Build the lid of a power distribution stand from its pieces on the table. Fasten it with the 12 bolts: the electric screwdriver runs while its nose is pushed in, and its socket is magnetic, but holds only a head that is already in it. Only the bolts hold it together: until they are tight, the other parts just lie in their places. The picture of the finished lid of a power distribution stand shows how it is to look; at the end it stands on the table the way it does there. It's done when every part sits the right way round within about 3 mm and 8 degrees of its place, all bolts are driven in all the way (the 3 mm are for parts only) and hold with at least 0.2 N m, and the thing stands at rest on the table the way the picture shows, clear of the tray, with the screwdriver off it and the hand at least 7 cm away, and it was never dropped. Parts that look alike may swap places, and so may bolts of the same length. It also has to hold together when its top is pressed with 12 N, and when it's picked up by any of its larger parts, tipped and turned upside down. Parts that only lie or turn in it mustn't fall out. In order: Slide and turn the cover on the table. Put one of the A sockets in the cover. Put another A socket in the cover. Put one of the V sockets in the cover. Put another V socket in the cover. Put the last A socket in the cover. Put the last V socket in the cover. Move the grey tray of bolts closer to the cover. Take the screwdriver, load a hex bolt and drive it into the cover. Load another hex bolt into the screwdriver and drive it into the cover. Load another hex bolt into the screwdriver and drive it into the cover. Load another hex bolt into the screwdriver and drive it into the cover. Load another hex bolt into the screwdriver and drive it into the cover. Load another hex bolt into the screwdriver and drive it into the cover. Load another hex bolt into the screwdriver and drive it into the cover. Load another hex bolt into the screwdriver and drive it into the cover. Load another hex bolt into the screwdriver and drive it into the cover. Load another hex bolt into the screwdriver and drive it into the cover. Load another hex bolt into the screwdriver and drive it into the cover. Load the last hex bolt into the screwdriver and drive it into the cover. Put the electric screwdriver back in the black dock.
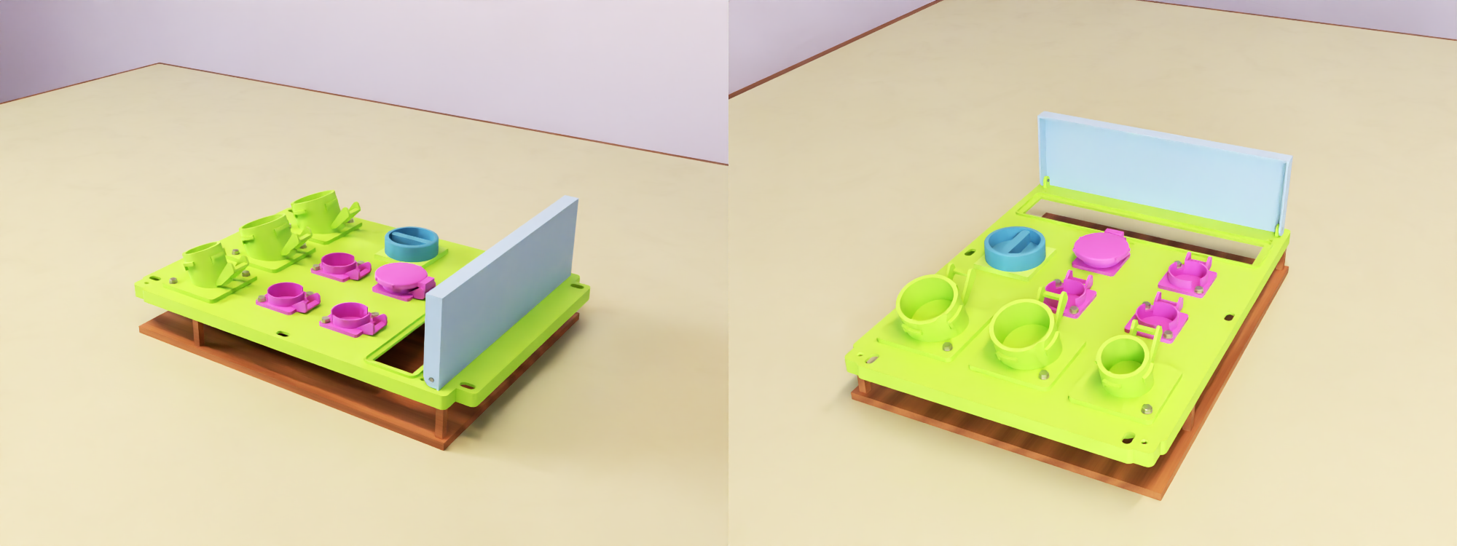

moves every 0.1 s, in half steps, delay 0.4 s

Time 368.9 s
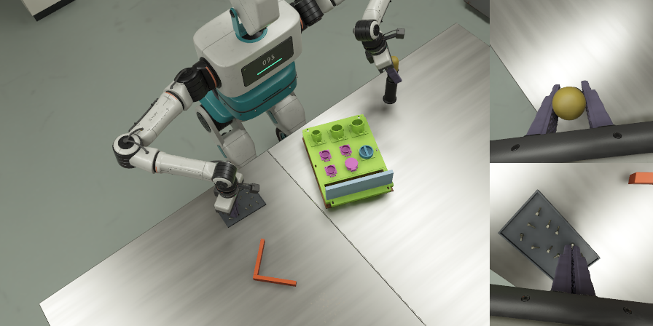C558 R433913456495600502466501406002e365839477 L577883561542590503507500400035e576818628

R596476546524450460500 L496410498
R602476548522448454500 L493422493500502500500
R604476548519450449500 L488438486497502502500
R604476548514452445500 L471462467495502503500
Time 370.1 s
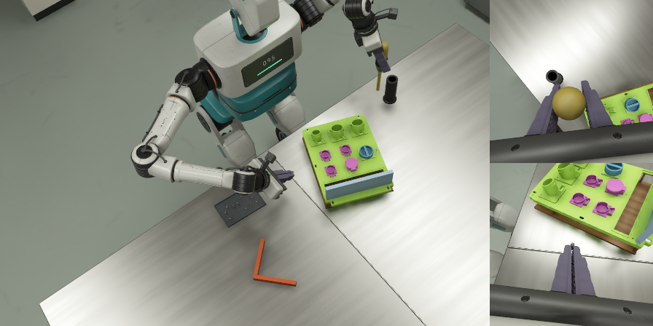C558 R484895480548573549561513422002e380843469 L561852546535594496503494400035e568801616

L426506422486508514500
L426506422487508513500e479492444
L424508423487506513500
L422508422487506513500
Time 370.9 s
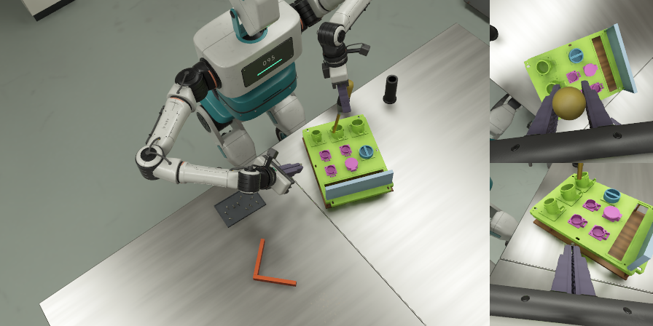C558 R489891483552568552565508425002e382843468 L527857511514596477497478403035e559795590

L470518470
L488514486497500502500
hold
hold
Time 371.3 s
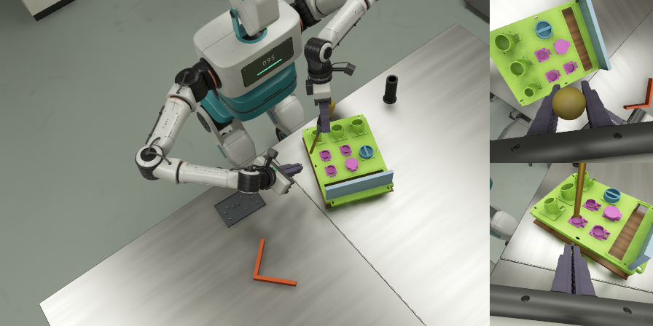C558 R489891483552568552565508425002e382843469 L513858497505595470495470405035e552796577

hold
hold
hold
hold
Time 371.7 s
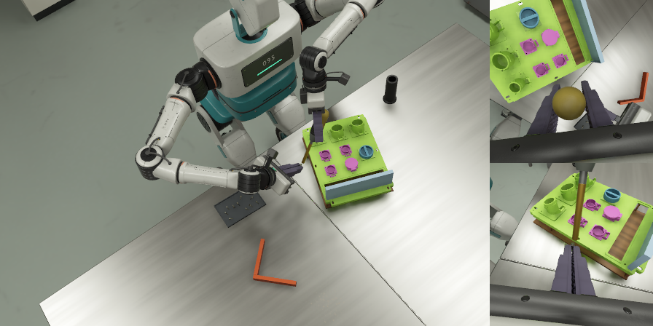C558 R489891483552568552565508425002e382843469 L507862491501594467495467406035e551797573

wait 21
R504498499498498497500
R509498499497496495500
R508496502
R504494502499500498500
R502492503
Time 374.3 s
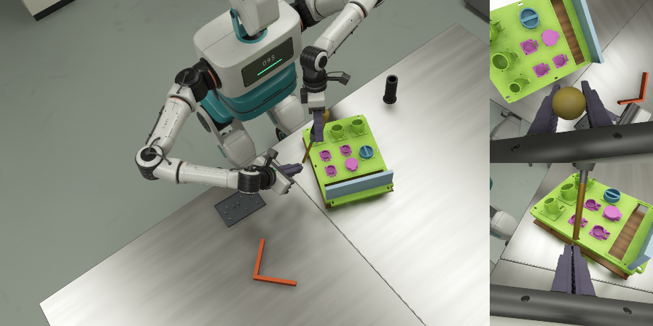C558 R490891482552568552566508425002e382843469 L507862491501594467495467406035e551797573

R504490502
R504492502
R502494503502498499500
R502496503506490501500
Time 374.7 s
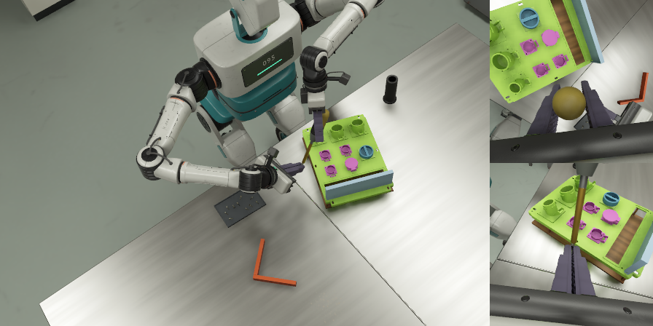C558 R491890483552567552567505426002e383843468 L507862491501594467495467406035e551797573

R503496501508482504500
R503496501509478506500
R501494502509480506500
R501494502503496501500
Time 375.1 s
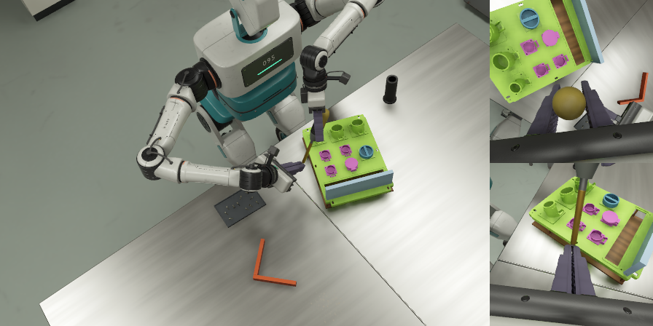C558 R491889483552567553568506427002e383843468 L507861491502594467495467406035e551797574

R501494502496514493500
R501494502496514493500
hold
hold
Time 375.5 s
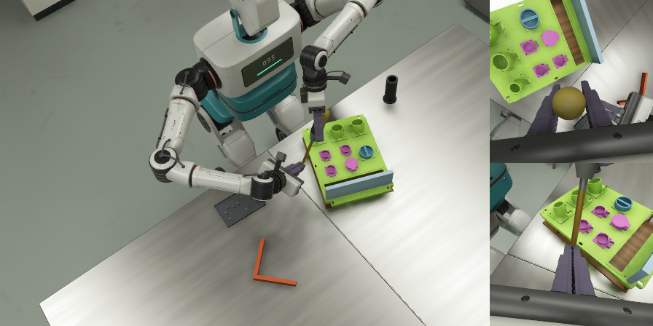C558 R491889483540566563577513437001e393844466 L507861491502594467495467406035e551797574

hold
hold
hold
hold
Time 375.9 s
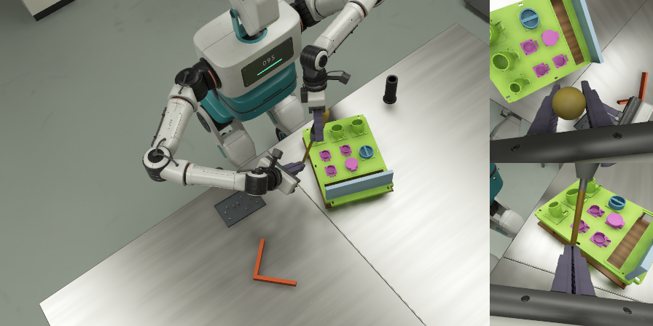C558 R491889483547567558572509431002e388843467 L507861491501594467495467406035e551797574

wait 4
L497502499495510496500
L499502498490524492500
L498500497486532490500e514502517
L498500497488534489500
L496500498487534487500
L498500497488534489500
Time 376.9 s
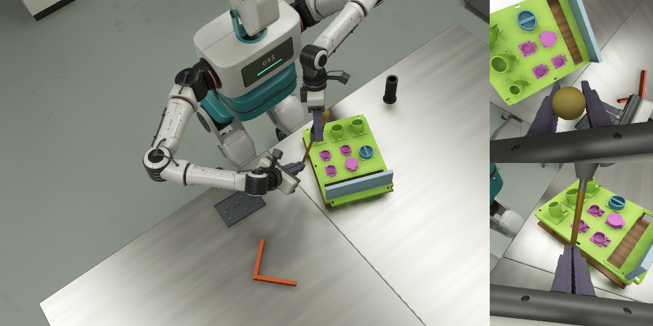C558 R491889483546567558572509432002e388843467 L507861491502593464489464407035e552797574

L497500495486532490500
L495500496488532489500
L496500498492524491500
hold
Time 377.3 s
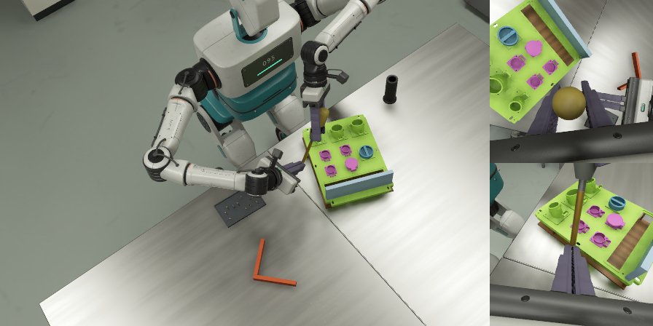C558 R491889483546567558572509432002e388844467 L506861490499589454463457417035e555798578

hold
hold
hold
hold
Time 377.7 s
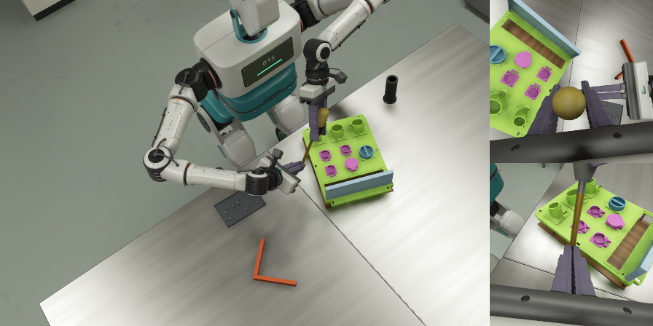C558 R492889483546567558573509432002e388844467 L506860490495585448445454430035e559801580

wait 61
R500500500500500500515
R500500500500500500512
hold
hold
hold
L500496500498500501500
hold
